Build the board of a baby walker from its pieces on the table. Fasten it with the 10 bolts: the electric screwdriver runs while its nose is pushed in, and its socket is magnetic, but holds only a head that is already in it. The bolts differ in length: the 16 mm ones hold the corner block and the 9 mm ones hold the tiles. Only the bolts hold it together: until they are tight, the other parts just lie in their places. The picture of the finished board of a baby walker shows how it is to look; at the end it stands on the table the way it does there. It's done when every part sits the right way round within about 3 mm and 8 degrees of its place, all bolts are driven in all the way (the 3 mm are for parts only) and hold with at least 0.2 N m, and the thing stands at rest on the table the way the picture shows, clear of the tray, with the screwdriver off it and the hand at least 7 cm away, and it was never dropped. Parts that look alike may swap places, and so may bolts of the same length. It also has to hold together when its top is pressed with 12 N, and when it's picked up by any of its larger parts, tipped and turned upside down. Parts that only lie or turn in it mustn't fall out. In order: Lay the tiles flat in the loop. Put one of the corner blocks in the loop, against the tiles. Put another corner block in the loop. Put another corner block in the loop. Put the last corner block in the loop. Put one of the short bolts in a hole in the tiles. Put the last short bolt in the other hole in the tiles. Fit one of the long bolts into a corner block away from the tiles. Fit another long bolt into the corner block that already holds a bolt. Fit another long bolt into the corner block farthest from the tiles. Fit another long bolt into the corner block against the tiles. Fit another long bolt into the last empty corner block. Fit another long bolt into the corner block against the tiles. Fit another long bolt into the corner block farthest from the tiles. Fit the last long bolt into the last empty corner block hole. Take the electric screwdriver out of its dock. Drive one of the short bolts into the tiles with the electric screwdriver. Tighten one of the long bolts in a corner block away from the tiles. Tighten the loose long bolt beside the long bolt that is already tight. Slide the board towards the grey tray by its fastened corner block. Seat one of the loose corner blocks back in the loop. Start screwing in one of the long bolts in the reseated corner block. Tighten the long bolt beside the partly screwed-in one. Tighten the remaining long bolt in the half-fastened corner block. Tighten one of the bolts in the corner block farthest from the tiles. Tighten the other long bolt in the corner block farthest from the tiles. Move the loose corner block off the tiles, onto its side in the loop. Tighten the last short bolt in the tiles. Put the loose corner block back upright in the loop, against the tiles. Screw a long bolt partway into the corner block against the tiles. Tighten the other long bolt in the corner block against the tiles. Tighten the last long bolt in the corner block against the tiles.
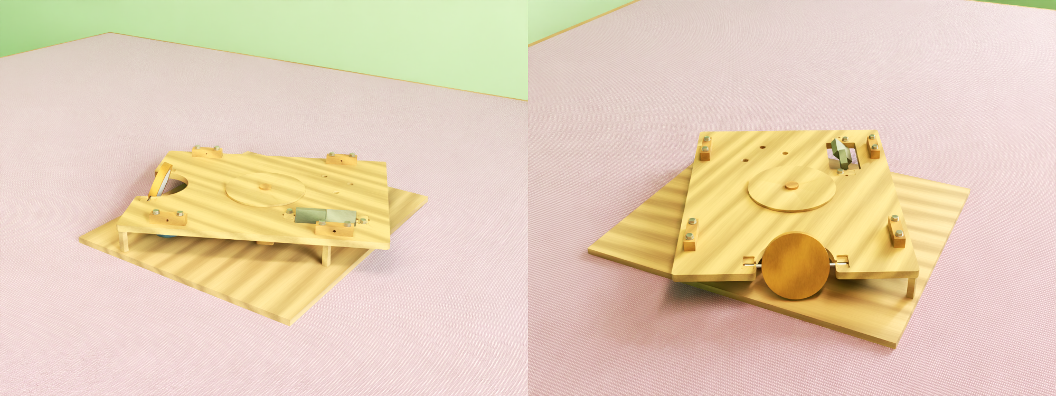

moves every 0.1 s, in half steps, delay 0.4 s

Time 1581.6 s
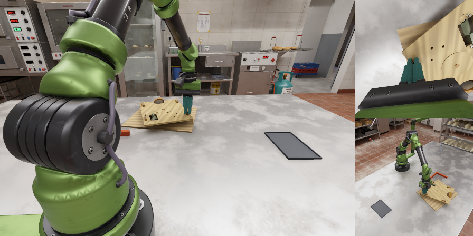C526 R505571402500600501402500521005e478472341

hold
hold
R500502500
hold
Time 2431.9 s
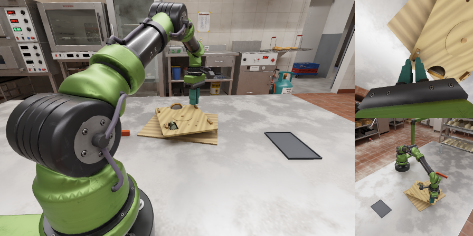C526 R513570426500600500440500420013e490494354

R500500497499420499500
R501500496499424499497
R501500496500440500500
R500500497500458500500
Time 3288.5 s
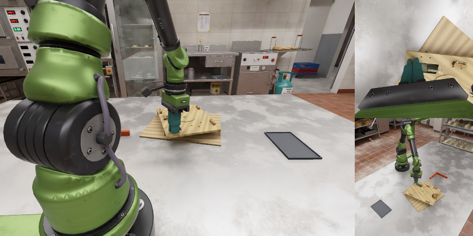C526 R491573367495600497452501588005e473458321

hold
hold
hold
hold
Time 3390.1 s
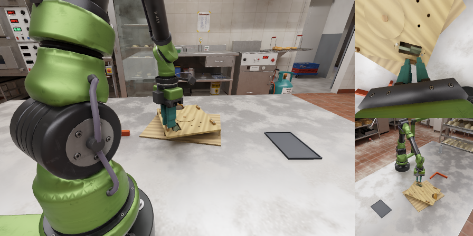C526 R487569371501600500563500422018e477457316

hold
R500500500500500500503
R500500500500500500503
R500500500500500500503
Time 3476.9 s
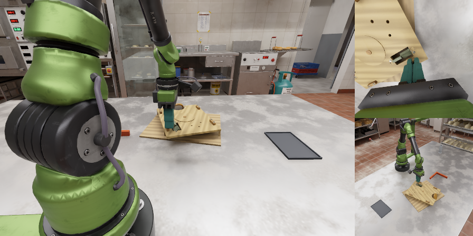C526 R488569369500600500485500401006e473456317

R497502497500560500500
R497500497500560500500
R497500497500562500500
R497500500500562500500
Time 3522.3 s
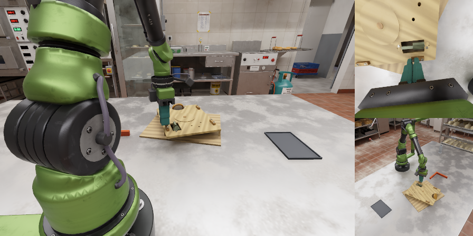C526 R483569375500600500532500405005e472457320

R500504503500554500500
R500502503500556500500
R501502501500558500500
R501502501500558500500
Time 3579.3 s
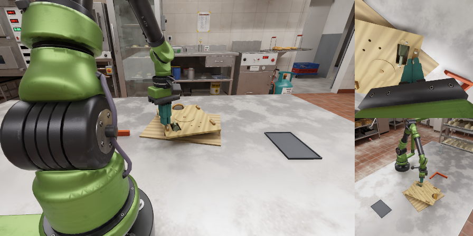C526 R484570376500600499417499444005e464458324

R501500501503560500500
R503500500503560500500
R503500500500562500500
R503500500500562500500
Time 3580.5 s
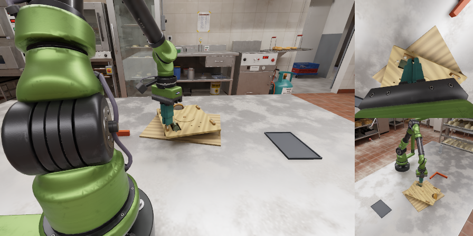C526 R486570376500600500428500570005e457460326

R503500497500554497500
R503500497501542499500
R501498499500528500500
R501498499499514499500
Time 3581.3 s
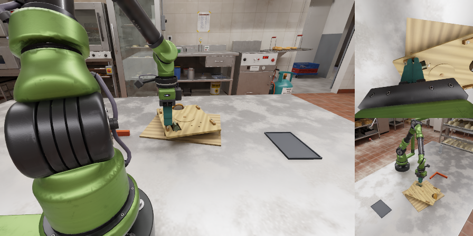C526 R486570375500600500493500600005e450462328

R501500501500500500506
hold
hold
hold
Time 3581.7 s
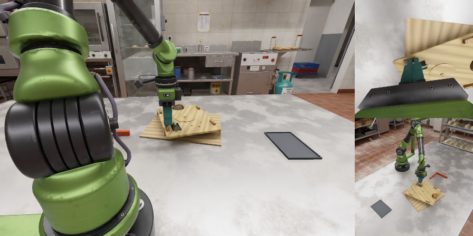C526 R486570375501600500494500600005e450462328

R499496499
R499492499
R500490500
R499492501
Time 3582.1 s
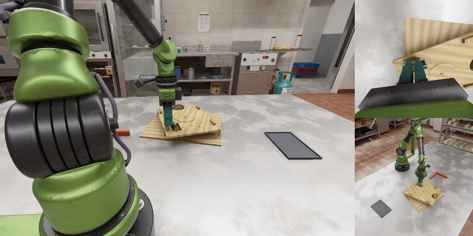C526 R486570375501600500494500600011e450462328

R499494501
R500496500500500500504
R500498500500492500500
R499500501500476500500
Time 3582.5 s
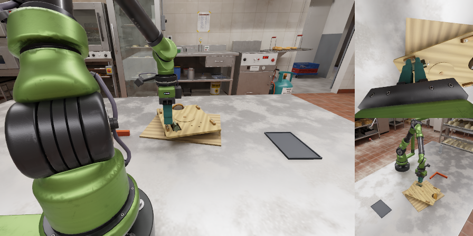C526 R486568375501600500494500600011e450461327

R500500503500454500500
R500500503500436500504
R500500503500426500497
R497500503500424500500
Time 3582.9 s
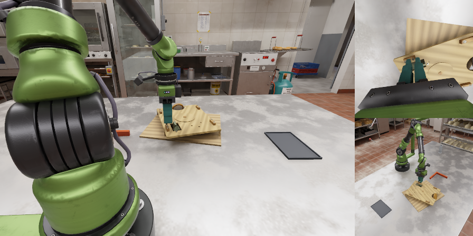C526 R486567375501600500489500599011e450461326

R496500504499424501500
R496500504499424501507
R497500503500424500500
R496500502500422500500
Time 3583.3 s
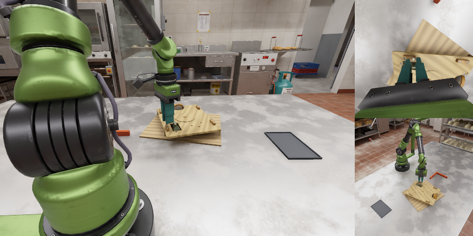C526 R486567376501600500451500587015e454460325

R497500500500422500500
R497500503500424500500
R497500500500424500500
R497500500499424501500
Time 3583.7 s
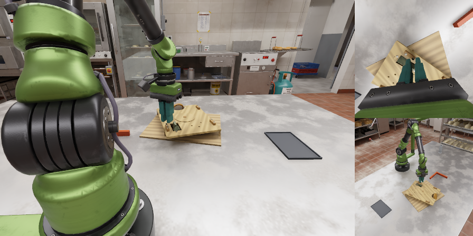C526 R485567376500600500412500548012e458459325

R497500497499424501500
R496500499500424500500
R494500497500422500500
R496500496500422500500
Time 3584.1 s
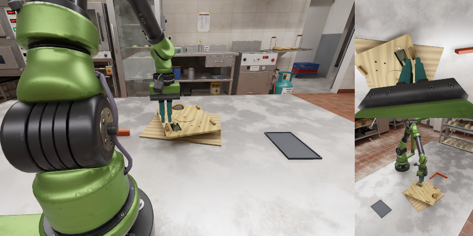C526 R484567377500600500401500485012e461458324

R498500496500424500500
R499500499500424500500
R499500499500422500500e504500498
R498502496499422501500
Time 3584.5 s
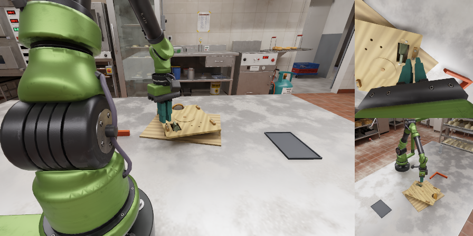C526 R484567376500600499425500434012e464458322

R500502494499424501500
R501500493500424500500
R501498496500434500500
R500498497500448500500
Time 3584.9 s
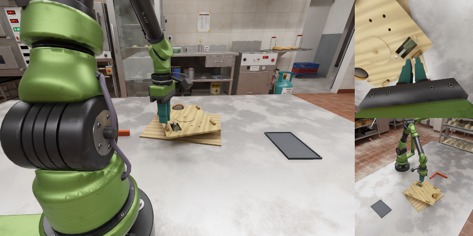C526 R483567376500600500472500404012e466457321

R499500499500468500500
hold
R500500500500498500500
hold
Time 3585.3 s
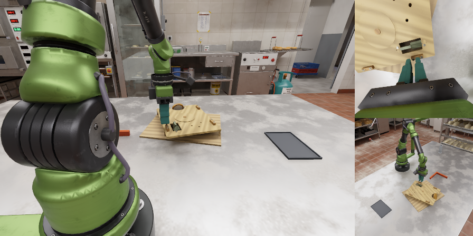C526 R483567375500600499523499403012e468457320

hold
hold
hold
hold
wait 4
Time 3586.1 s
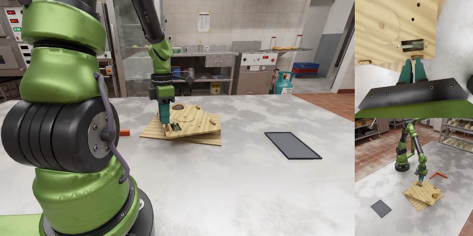C526 R483567374500600499532499405012e469457320

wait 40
R500500500500496500500
R500502500500490500500
R503504500500484500500
R501504499500480500500
R501504499500484500500
R500504500
R500506500500498500500
R499508499
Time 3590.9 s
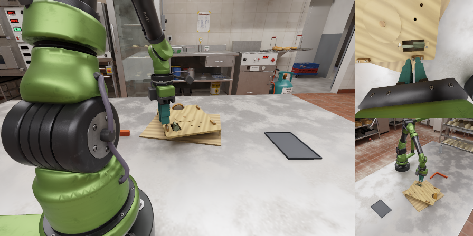C526 R483568374500600499537499407012e469457320

R501508499
hold
hold
R500500500
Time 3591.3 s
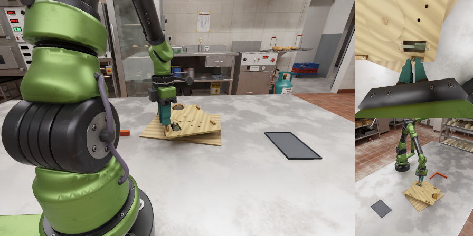C526 R483569374500600499545499411012e469457321

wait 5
R500502500500500500497
hold
hold
R500500500500500500508
R500500500500500500497
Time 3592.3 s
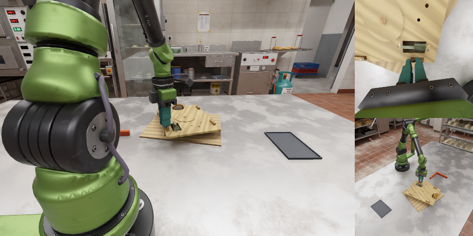C526 R484570374500600499545499411012e470457321

hold
hold
R500500500500500500497
hold
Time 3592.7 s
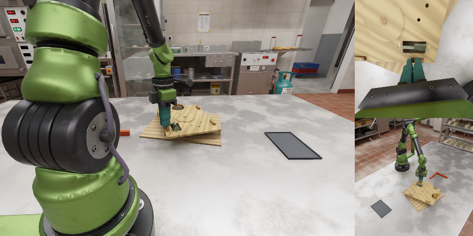C526 R484570374500600499545499411008e470458321

R499500501500512500500
R499500501500528500500
R499500504500548500500
R499500504500566500500
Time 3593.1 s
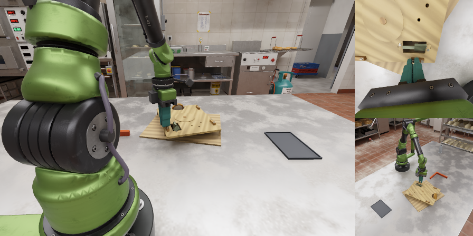C526 R484570374500600499545499411006e470458321

R500500506500576500500
R500500506500578500500
R502502504501578499500
R502502504501578499500
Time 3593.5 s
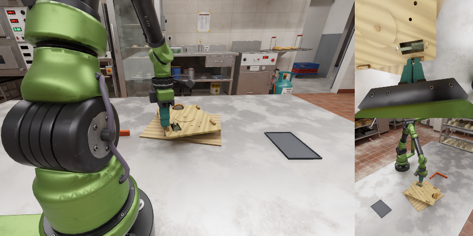C526 R483570375500600499520499402006e469458322

R502502504500578500500
R502502504500578500500
R502502504501578499500e479504508
R502502504501578499500
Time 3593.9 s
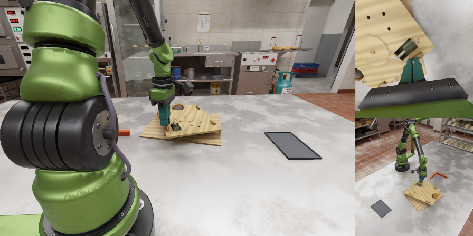C526 R483570375500600499464499407006e466458323

R502500504503578500500
R503500503501578501500
R503500503500580500500
R504500501500580500500
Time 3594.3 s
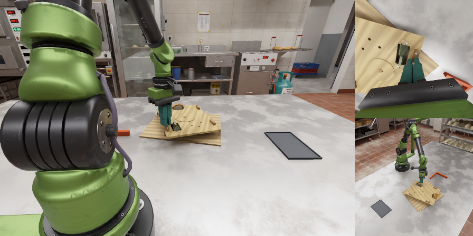C526 R484570376501600499419500442007e463459324

R504500501501578499500
R506500500501578499500
R506500500501578499500
R506500500500578500500
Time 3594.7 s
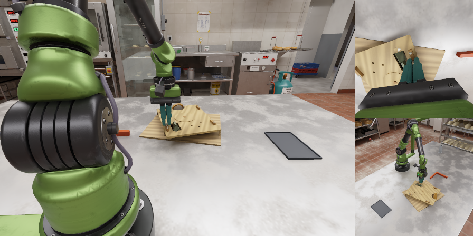C526 R485570376500600499401500489006e460459326

R504500498500578500500e476506508
R504500498501578499500
R504500498501578499500
R504500496501578499500
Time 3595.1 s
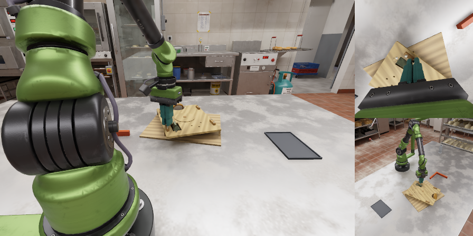C526 R485570376500600499414501552006e457460327

R504498496501578499500
R501498496500578500500
R500498497500568500500
R500498497500550500505
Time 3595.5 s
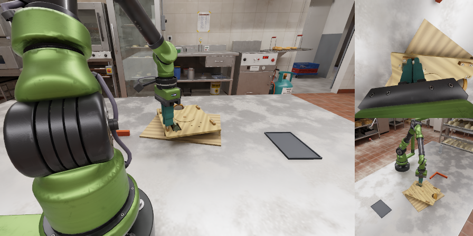C526 R486570376500600499456501590007e452462328

R501498499500530500500
hold
hold
hold
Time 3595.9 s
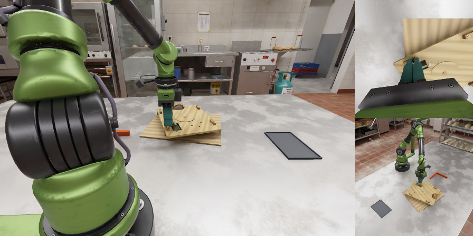C526 R486570375500600500503500600006e448463329

R499500501500488500500
R499500501500472500500
R499500501500452500500
R500502503500434500500
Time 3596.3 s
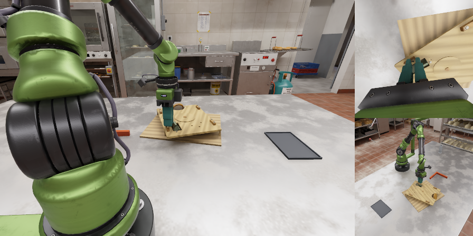C526 R487570375500600500516500599011e447464330

R500502503500424500500
R500500503500422500500e518494495
R500500503500422500500
R497500503500422500500
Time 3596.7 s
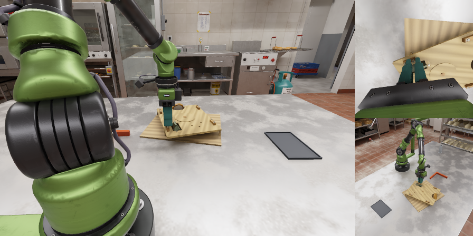C526 R486570375500600500490500600011e449463329

R497500503500422500500
R496500502500422500500
R494500503500422500500
R494500503500422500500
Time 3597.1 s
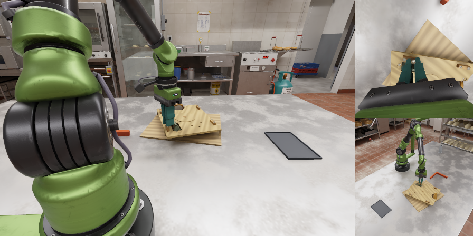C526 R486570376500600500438500578011e453461328

R496500502500422500500
R497500500500422500500
R496500499500422500500
R496500499499422501500
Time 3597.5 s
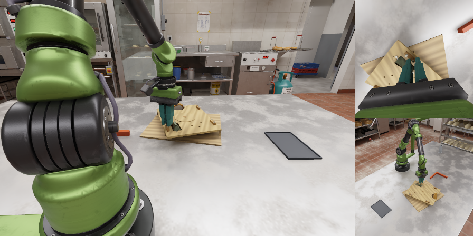C526 R485570376500600500405500531011e457460326

R496500499499422501500
R497500497500422500500
R497500497500420500500
R497500497500420500500
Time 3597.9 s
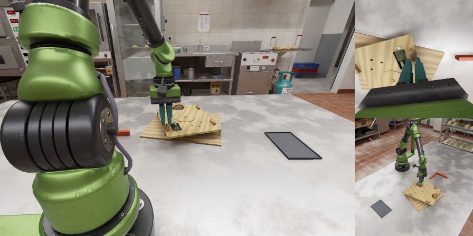C526 R484570376500600500403500474011e461459325

R497498497500422500500
R498500496500422500500
R498500496500422500500e506498497
R501500496500422500500
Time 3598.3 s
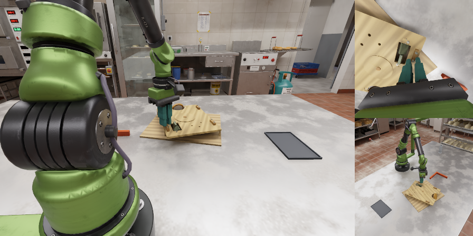C526 R484570376500600500428500430011e464458324

R501500496500422500500
R501502496500422500500
R500502497500434500500
R500500497500450500500
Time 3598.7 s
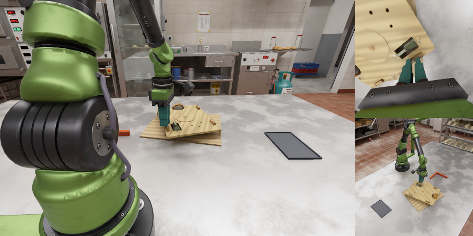C526 R483570375500600500486500401011e467458323

R501498499500470500500
R500500500500488500500
hold
hold
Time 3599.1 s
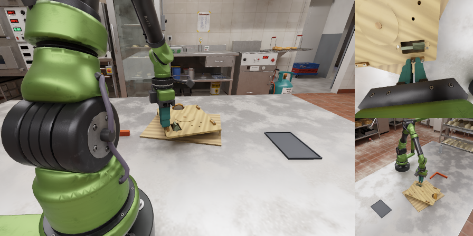C526 R483570374500600500536500407011e469458322

hold
hold
hold
hold
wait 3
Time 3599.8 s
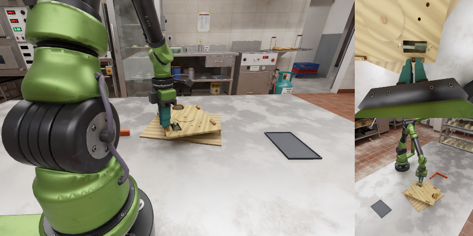C526 R483570374500600500545499411011e470458322

hold
hold
R500500500500500500497
hold
hold
R500500500500500500508
R500500500500500500497
hold
R500500500500500500497
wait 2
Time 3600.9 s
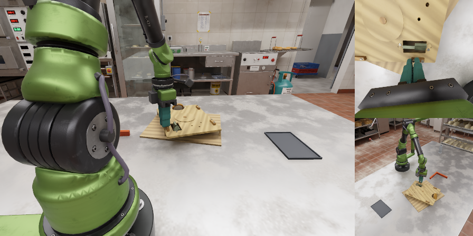C526 R483570374500600499545499411007e470458322

hold
R499500501500506500500
R499500501500522500500
R497500503500542500500
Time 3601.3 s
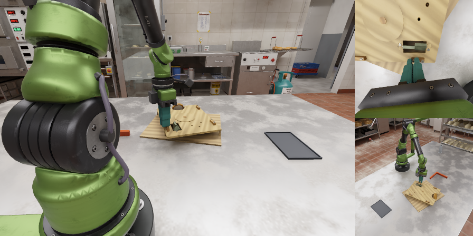C526 R483570374500600499545499411006e470458322

R497500503500562500500
R497500506500574500500
R499498504500578500500
R499498504501578501500
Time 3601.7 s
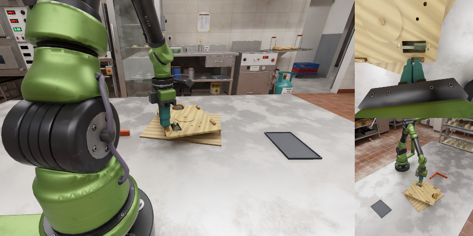C526 R483570374500600499538499408006e469458322

R500498503501578501500
R503498503500578500500
R503498503500578500500
R503498503500578500500
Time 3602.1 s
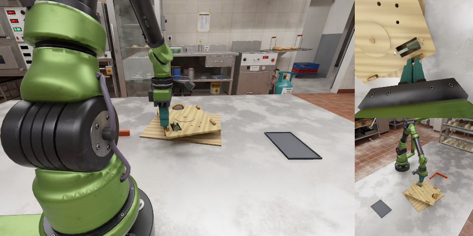C526 R483570375500600499489499401006e467458323

R503498503500578500500e479504508
R503498503499580499500
R504500501499578499500
R504500501500578500500
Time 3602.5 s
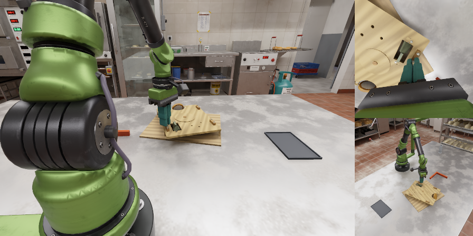C526 R483570376500600500437500423006e465458324

R504498501501578499500
R504498501501578499500
R504498498500578500500
R504498498500578500500
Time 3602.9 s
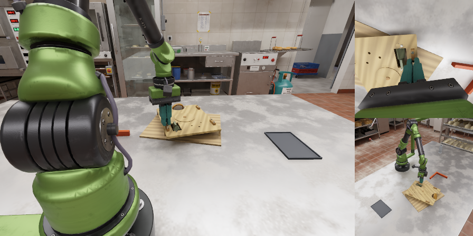C526 R484570376500600499405500470006e461459325

R504498498500578500500
R503498497500578500500
R503498497500578500500
R503500497500580500500
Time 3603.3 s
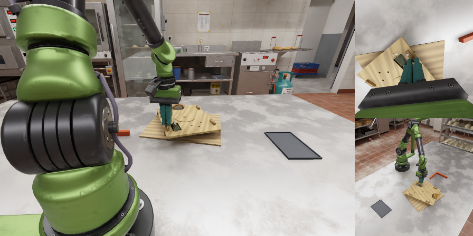C526 R485570376500600500404500527006e458460326

R503500497500580500500e472508507
R501498496500578500500
R501498496500578500500
R501500496499570499500
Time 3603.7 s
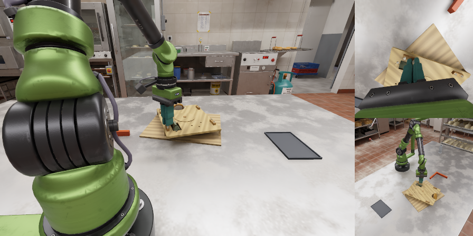C526 R486570376500600500434500576006e454461327

R500498497499556499500
R500498500500536500505
R500498500500516500500
hold
